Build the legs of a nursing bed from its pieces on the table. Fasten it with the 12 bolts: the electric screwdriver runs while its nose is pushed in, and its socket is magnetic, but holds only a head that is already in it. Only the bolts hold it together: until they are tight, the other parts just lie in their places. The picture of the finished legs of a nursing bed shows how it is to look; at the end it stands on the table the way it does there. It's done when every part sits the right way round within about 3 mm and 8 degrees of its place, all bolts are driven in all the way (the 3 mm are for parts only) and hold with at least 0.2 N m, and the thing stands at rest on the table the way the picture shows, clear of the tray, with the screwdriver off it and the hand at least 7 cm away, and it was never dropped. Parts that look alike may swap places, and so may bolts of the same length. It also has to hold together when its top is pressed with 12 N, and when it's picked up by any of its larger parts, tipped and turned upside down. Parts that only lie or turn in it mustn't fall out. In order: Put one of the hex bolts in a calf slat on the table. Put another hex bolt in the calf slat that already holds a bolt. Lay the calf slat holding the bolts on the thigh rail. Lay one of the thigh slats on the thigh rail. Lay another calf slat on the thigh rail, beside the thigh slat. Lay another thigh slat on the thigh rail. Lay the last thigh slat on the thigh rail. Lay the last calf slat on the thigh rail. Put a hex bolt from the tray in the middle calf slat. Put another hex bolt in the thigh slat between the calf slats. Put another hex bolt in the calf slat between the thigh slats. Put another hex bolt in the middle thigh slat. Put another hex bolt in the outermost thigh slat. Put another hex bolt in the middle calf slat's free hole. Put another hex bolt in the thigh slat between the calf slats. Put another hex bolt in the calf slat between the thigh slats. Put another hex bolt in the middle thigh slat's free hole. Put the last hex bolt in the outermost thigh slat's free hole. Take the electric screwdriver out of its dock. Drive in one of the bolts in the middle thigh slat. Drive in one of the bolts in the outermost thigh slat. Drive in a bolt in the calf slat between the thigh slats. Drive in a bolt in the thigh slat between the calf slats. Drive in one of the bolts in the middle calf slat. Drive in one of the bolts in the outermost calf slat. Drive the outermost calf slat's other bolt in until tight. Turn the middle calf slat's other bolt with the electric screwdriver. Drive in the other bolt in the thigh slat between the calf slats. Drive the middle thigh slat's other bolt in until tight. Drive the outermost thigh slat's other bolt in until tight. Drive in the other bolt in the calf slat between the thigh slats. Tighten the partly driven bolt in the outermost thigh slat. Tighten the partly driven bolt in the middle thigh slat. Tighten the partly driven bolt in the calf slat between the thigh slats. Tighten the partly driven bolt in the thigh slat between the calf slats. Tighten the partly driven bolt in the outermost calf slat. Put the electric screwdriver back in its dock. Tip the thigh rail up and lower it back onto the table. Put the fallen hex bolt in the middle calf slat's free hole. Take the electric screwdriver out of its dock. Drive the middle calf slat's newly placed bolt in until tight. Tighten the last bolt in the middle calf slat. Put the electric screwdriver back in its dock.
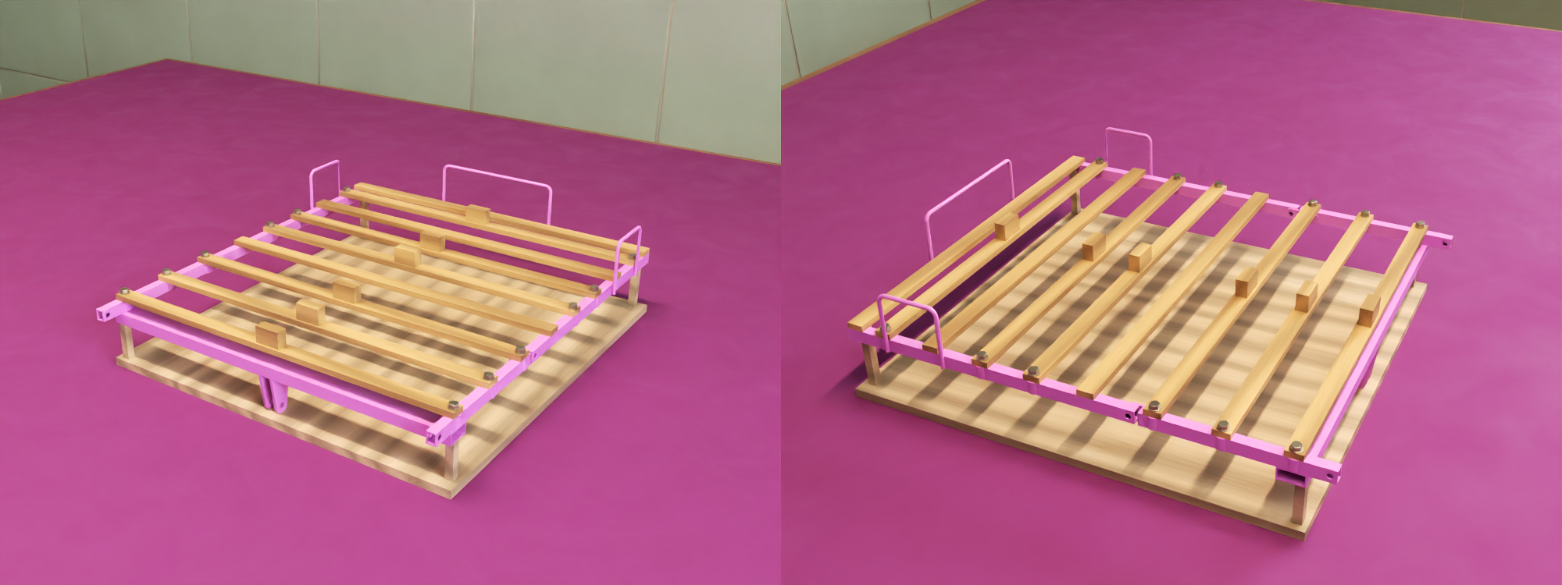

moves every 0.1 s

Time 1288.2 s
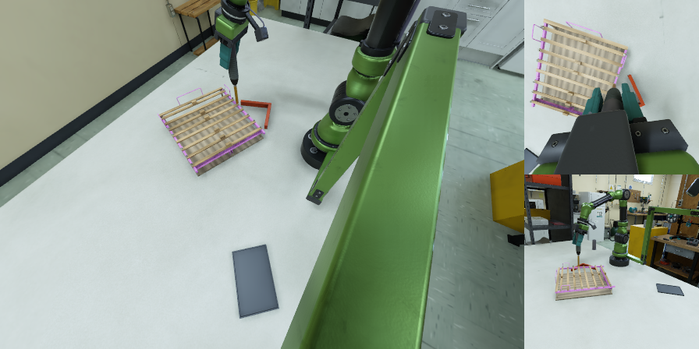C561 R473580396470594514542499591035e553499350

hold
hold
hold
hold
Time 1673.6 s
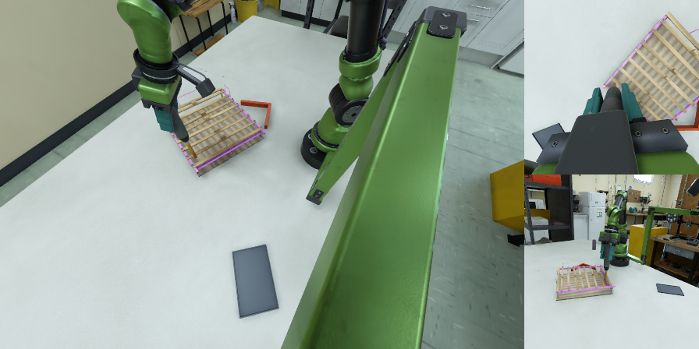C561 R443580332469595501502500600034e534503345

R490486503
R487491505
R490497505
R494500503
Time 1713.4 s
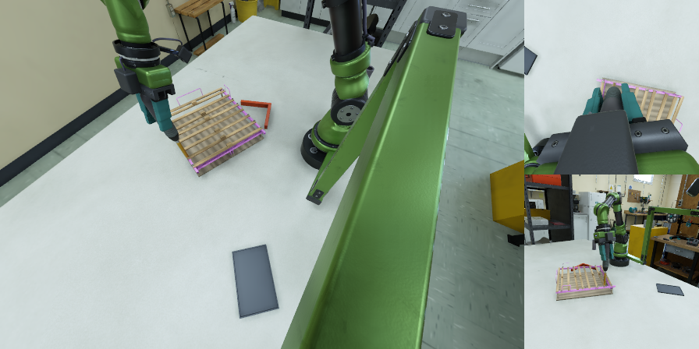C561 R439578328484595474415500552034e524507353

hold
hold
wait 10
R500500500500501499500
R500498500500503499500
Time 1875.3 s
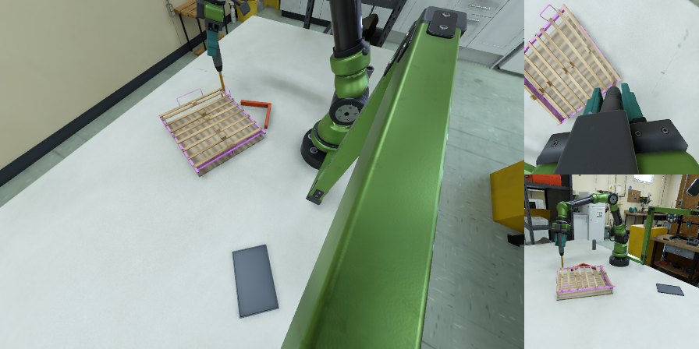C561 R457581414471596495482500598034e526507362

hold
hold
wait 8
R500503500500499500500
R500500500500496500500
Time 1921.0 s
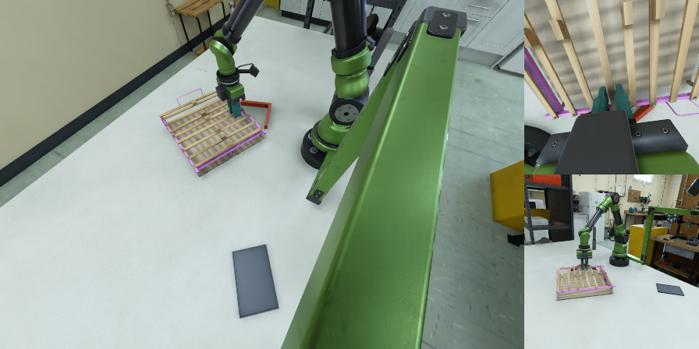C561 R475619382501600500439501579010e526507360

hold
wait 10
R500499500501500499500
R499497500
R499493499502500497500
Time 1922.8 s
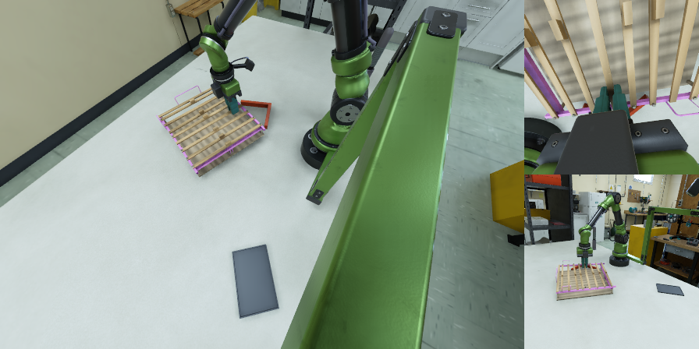C561 R474614381509599506439500580010e525507357

R495482497505500494500
R494480496505500493500
R493479495506500493500
R492479494506500493500
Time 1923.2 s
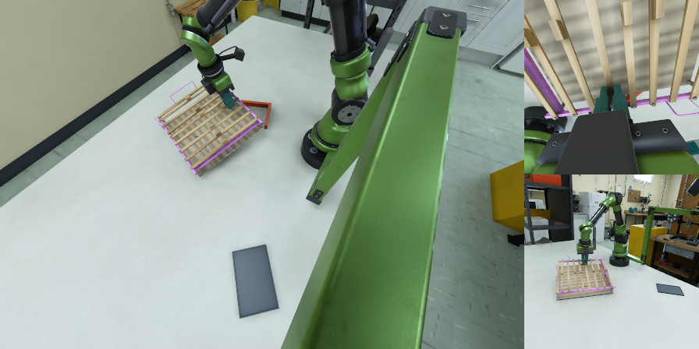C561 R472606380520597515440500580010e524507354

R492480494505500493500
R491481494505500493500
R490482494505500493500
R489482493506500493500
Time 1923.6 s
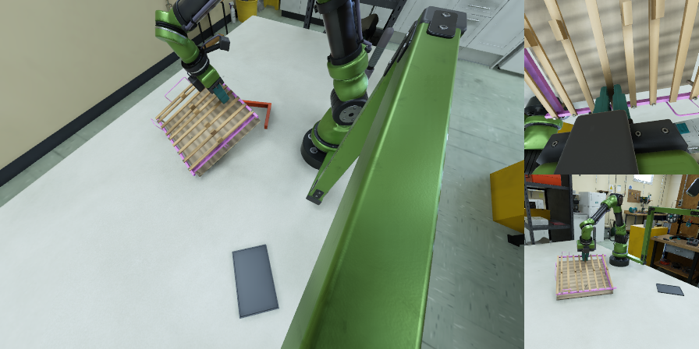C561 R469598377531592523440500580010e519510351

R488482492506500493500
R488482492506500492500
R488482491506500492500
R488484491506500492500
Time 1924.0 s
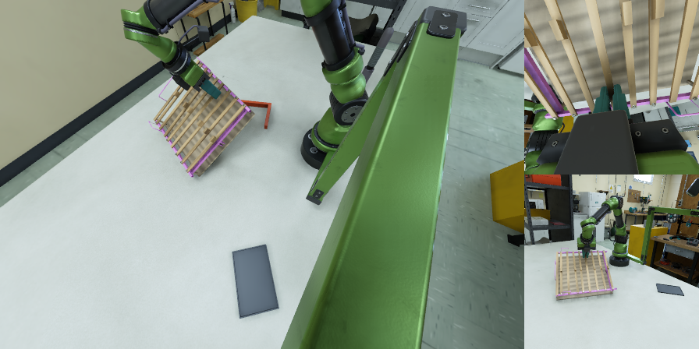C561 R464590374542585531440500580010e512514348

R487485491506500493500
R487487491506500493500
R488488490505500494500
R490491492504500495500
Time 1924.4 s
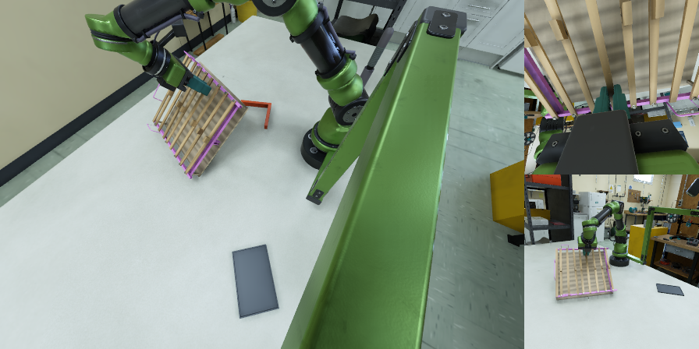C561 R459585370551578538440500580010e504520344

R493494494503500497500
R496497497
R498499498501500500500
hold
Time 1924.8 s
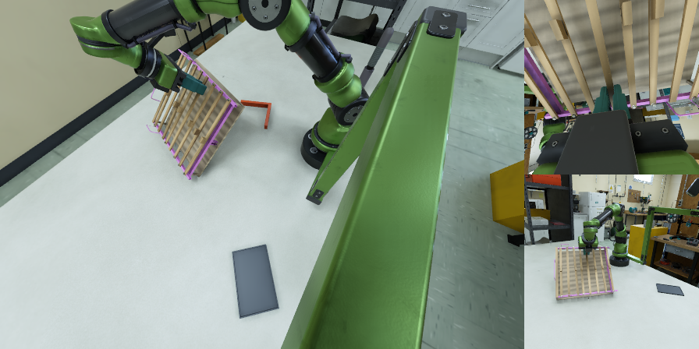C561 R457582368554574540440500580010e502523342

hold
hold
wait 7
R500501500
R502502502499500501500
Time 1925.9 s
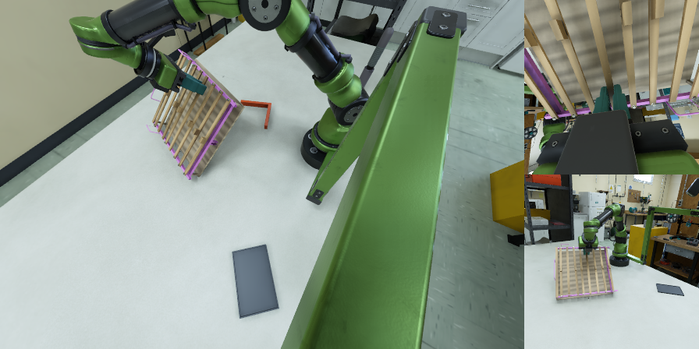C561 R457582368554574541440500580010e502523342

R505505504498500503500
R508508507496500504500
R511511509495499505500
R514513511494499506500
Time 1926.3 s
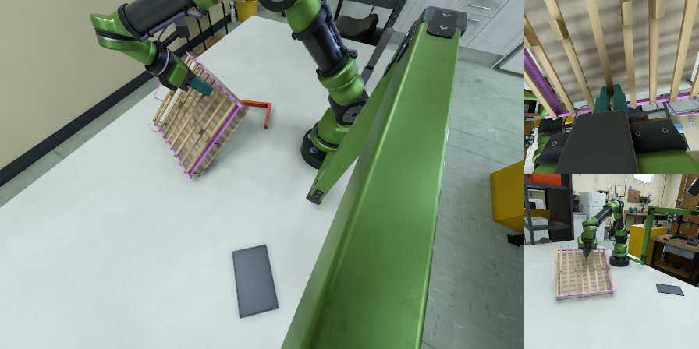C561 R461586371548580536439500580010e506518345

R515514511494499507500
R515514510494500506500
R514514509494500506500
R513513509495500506500
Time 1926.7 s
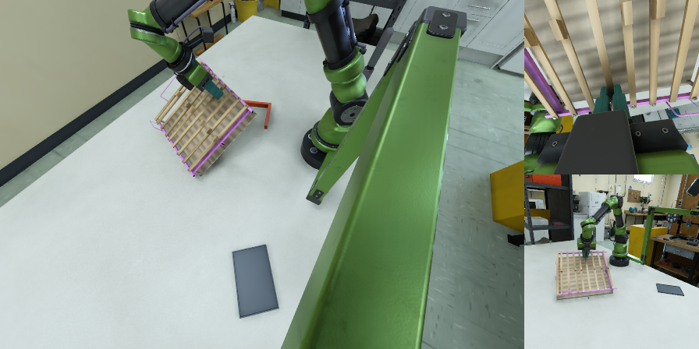C561 R467593376538588529439501579010e515512349

R512513509495500506500
R512514509495500507500
R513515509494500507500
R513516509494500507500
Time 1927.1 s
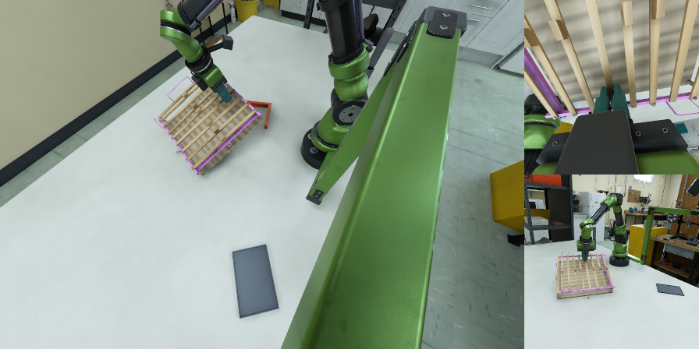C561 R471599379530593522439501579010e521508353

R512516509494500507500
R510515508495501506500
R509514507495501506500
R508514506496500506500
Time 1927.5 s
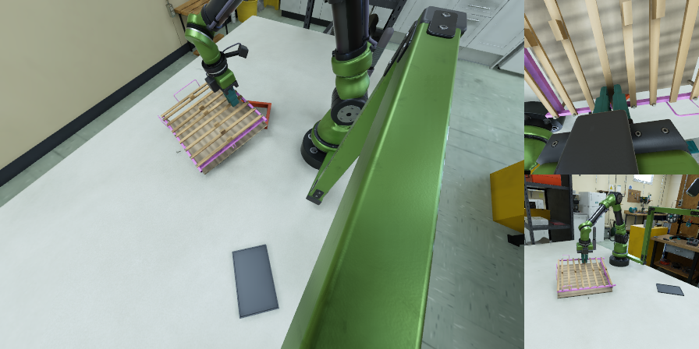C561 R476607383519597513439501579010e526507355

R507513505496500506500
R505512504496500505500
R504511503496500505500
R503510502497501504500
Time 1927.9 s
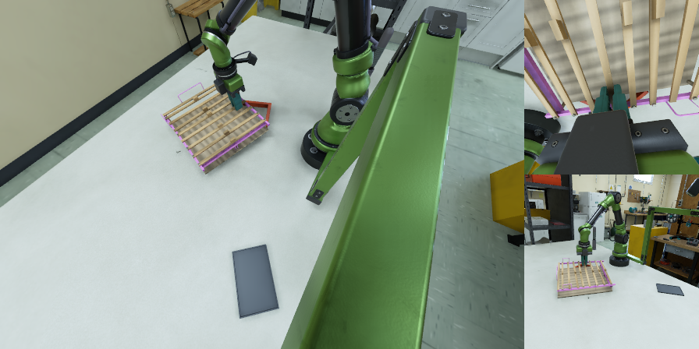C561 R478613384510599507438501579010e528506358

R502508501497501503500
R502507501498500502500
R501506502498500502500
R501506502498500502500
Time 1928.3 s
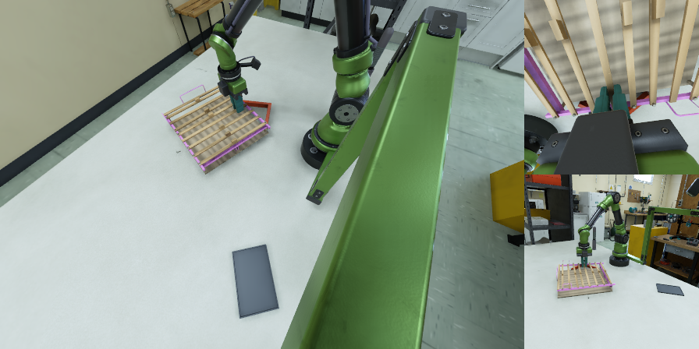C561 R479616385506600503438501579010e528506359

R501505502498500502500
R501505501499500502500
R501504501499501502500
R501503500499501501500
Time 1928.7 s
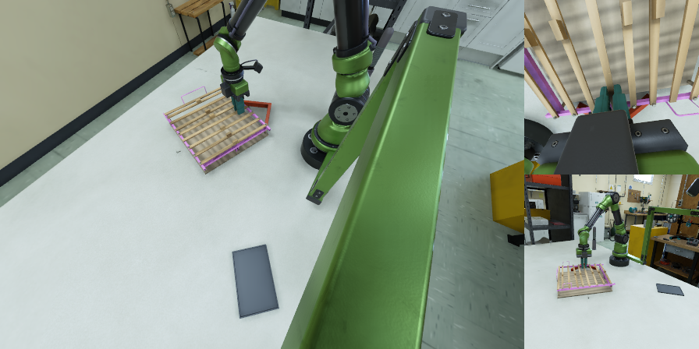C561 R479619385503600501438501579010e528506361

R501503500499500501514
R501502500
hold
hold
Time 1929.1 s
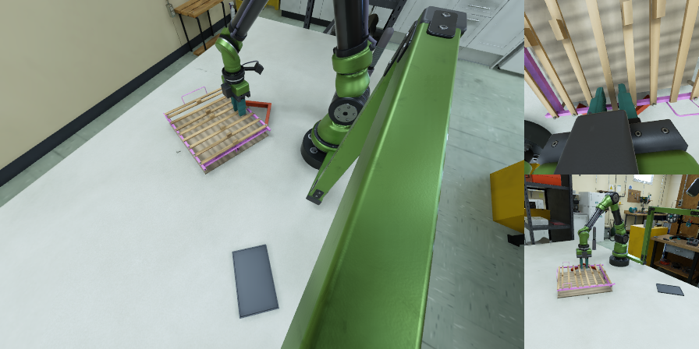C561 R479619385502600500438501579024e528507361

hold
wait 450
R500496500
R500491500500501500487
R496486500500505499500
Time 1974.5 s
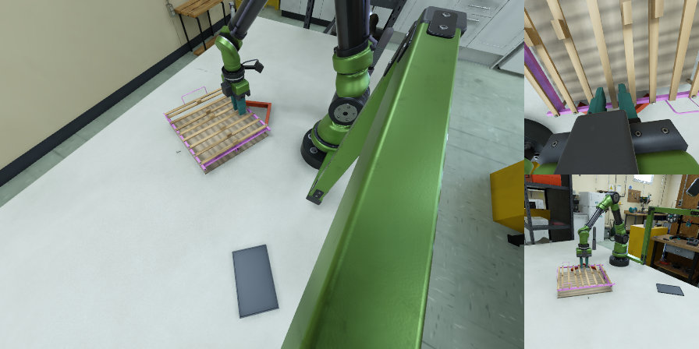C561 R479617385502600500439501579024e529506361

R490484501501511498500
R483485502502519497500
R479488502502526496500
R477491502502529496500
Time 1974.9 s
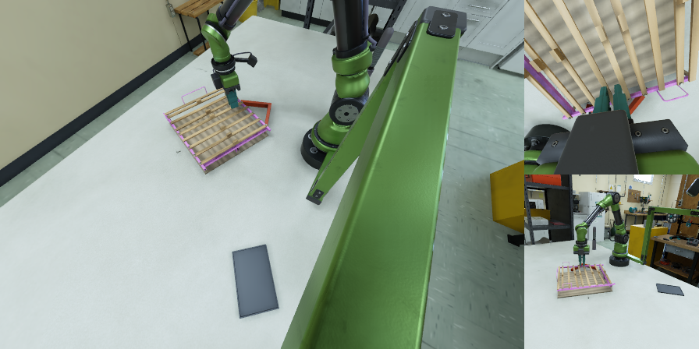C561 R474612386505600501456501590011e526507359

R476494501503531496500
R476496500504531496500
R476497499504531496500
R477497498505530496500
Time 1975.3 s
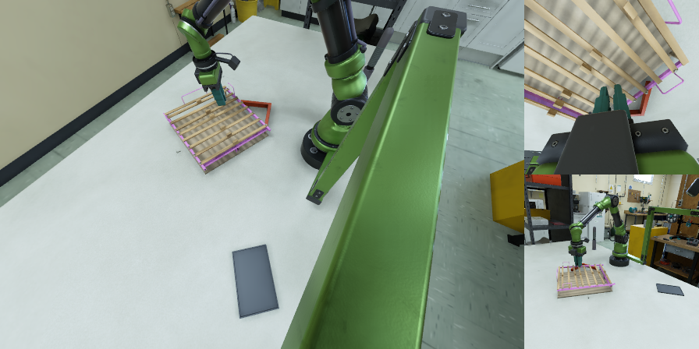C561 R463609386513599502506497600011e516512358

R478498497506530496500
R478498496507529497500
R478499494508529497500
R479500492508529498500
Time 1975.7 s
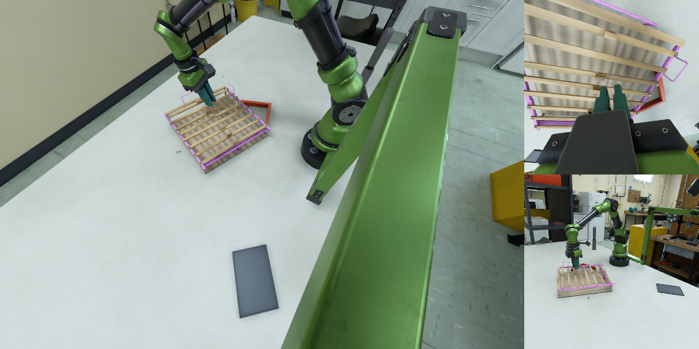C561 R453608384520598505547486587011e507518355

R480500491508529498500
R480500490509529498500
R481501489510529499500
R483501488510528500500
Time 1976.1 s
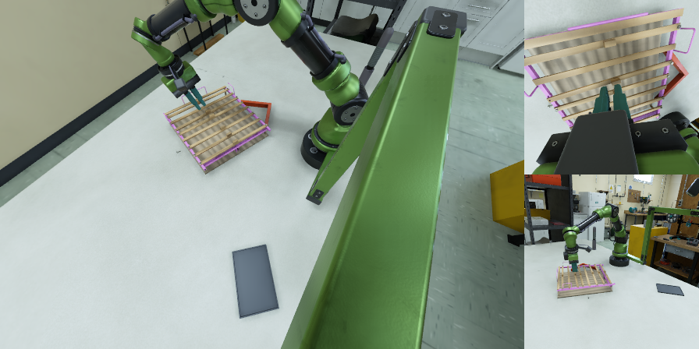C561 R446608380525597508575476562011e499526350

R484501487510527500500
R484502486511527500500
R483502484511528501500
R484502483512529502500
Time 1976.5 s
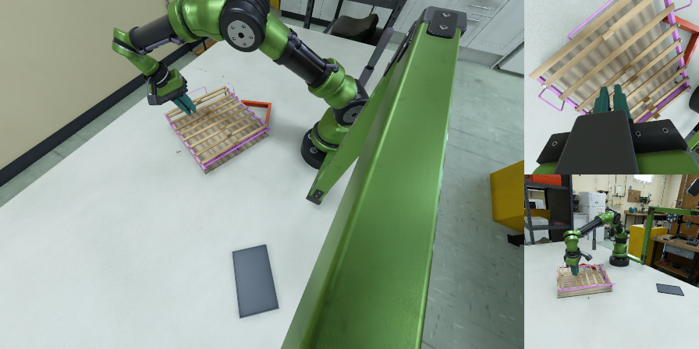C561 R438609374529595512594469517011e493534345

R485503482512529502500
R486504480512528502500
R487505478512528503500
R488505476513528504500
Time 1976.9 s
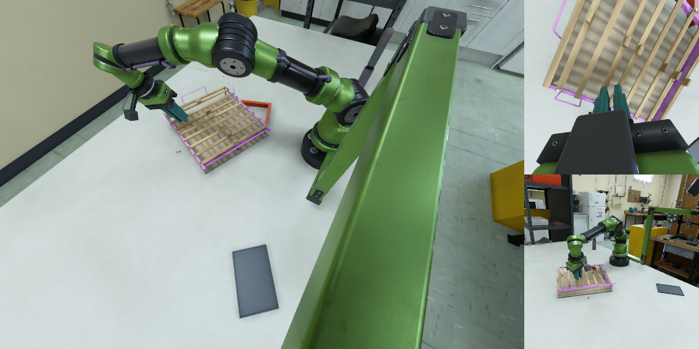C561 R432610365532593516592473471011e488543339

R489506475513528504500
R490507474513528504500
R491508473513528505500
R493511474512525505500
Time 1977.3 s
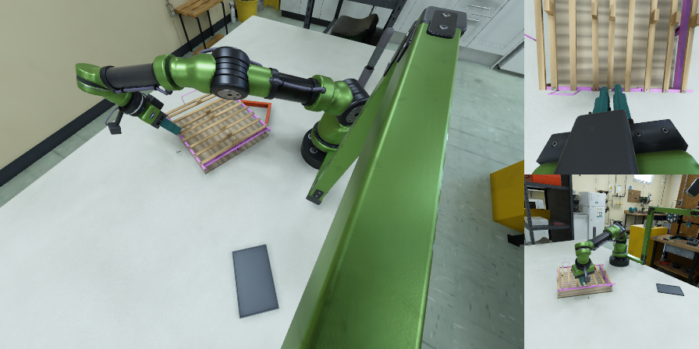C561 R428613356534592520576486437011e485552334

R495514476511522505500
R497519484507515503500
R498522492503508502500
R499521498501503501500
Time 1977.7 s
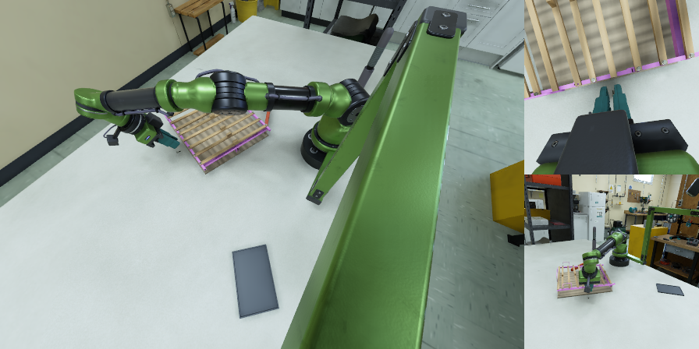C561 R426619347535591523556499417011e483560331

R499516499
R499509500500500500500
hold
hold
